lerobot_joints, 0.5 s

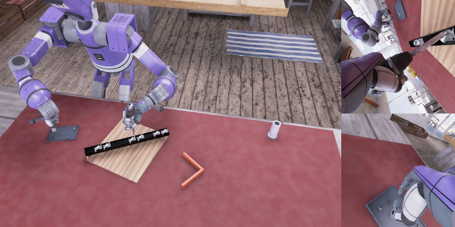R joints 114 11 -101 67 96 -108 -163, 506 -77 41, 6 4 -100, -76 -65 -7, 5, tips 18 33 106, 18 61 108, 6 44 74, -10 40 66. L joints 32 47 19 106 97 -54 -128, 562 355 189, 97 2 -25, 0 100 8, 0, tips 37 -65 102, 20 -36 70, 5 -35 70, -9 -31 65. Torso joints 357. Base. Camera 1317 710 1082, -70 -15 -70, -21 98 -1
{"right_j1.pos": 113.9, "right_j2.pos": 10.8, "right_j3.pos": -100.6, "right_j4.pos": 66.6, "right_j5.pos": 96.5, "right_j6.pos": -108.1, "right_j7.pos": -163.4, "right_grip.pos": 5, "right_thumb_x.pos": 17.7, "right_thumb_y.pos": 32.7, "right_thumb_z.pos": 106.3, "right_index_x.pos": 18.2, "right_index_y.pos": 61.2, "right_index_z.pos": 107.6, "right_middle_x.pos": 6.4, "right_middle_y.pos": 43.7, "right_middle_z.pos": 74.0, "right_ring_x.pos": -9.7, "right_ring_y.pos": 40.5, "right_ring_z.pos": 65.6, "left_j1.pos": 32.2, "left_j2.pos": 47.3, "left_j3.pos": 19.0, "left_j4.pos": 106.0, "left_j5.pos": 96.8, "left_j6.pos": -54.2, "left_j7.pos": -128.0, "left_grip.pos": 0, "left_thumb_x.pos": 36.5, "left_thumb_y.pos": -65.3, "left_thumb_z.pos": 101.7, "left_index_x.pos": 19.8, "left_index_y.pos": -35.7, "left_index_z.pos": 70.4, "left_middle_x.pos": 5.4, "left_middle_y.pos": -35.3, "left_middle_z.pos": 69.8, "left_ring_x.pos": -9.1, "left_ring_y.pos": -31.3, "left_ring_z.pos": 64.7, "t1.pos": 356.7, "forward.pos": 0.0, "left.pos": 0.0, "turn_left.pos": 0.0}

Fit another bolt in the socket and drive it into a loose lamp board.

{"right_j1.pos": 113.9, "right_j2.pos": 10.8, "right_j3.pos": -100.5, "right_j4.pos": 66.7, "right_j5.pos": 96.5, "right_j6.pos": -108.1, "right_j7.pos": -163.4, "right_grip.pos": 5, "right_thumb_x.pos": 17.7, "right_thumb_y.pos": 32.0, "right_thumb_z.pos": 106.3, "right_index_x.pos": 18.2, "right_index_y.pos": 60.4, "right_index_z.pos": 108.0, "right_middle_x.pos": 6.3, "right_middle_y.pos": 43.7, "right_middle_z.pos": 74.1, "right_ring_x.pos": -9.7, "right_ring_y.pos": 40.8, "right_ring_z.pos": 65.2, "left_j1.pos": 32.3, "left_j2.pos": 47.0, "left_j3.pos": 18.4, "left_j4.pos": 104.9, "left_j5.pos": 96.8, "left_j6.pos": -54.3, "left_j7.pos": -128.7, "left_grip.pos": 0, "left_thumb_x.pos": 34.1, "left_thumb_y.pos": -71.0, "left_thumb_z.pos": 98.5, "left_index_x.pos": 20.8, "left_index_y.pos": -43.7, "left_index_z.pos": 55.4, "left_middle_x.pos": 6.3, "left_middle_y.pos": -42.4, "left_middle_z.pos": 54.8, "left_ring_x.pos": -9.2, "left_ring_y.pos": -43.3, "left_ring_z.pos": 52.7, "t1.pos": 356.8, "forward.pos": 0.0, "left.pos": 0.0, "turn_left.pos": 0.0}
